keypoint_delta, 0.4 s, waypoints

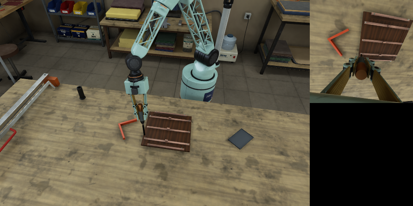R -85 943 847, 10 95 -31, 97 -16 -17, 30. Base. Camera 1120, 0 70 71, 100 0 0

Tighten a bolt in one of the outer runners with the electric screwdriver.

R503510499529496496471505506
